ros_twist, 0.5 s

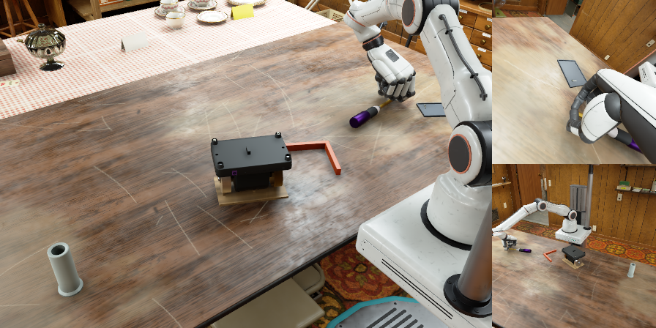R 572 -388 3, 2 -10 -99, -98 -18 0, 0, tips 25 59 154, 27 75 156, 9 64 89, -14 61 79, -31 59 72. Camera -271 785 766, 66 -46 -60, -58 -82 0

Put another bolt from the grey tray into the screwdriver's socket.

twist: {linear: {x: 0.002, y: -0.009, z: 0.000}, angular: {x: 0.00, y: 0.00, z: 0.00}}
gripper: {position: 0.000}
thumb: {thumb_x: 0.000, thumb_y: -0.002, thumb_z: 0.000}
index: {index_x: 0.000, index_y: 0.000, index_z: 0.000}
middle: {middle_x: 0.000, middle_y: -0.002, middle_z: 0.005}
ring: {ring_x: 0.001, ring_y: -0.001, ring_z: 0.003}
little: {little_x: 0.002, little_y: -0.002, little_z: 0.003}
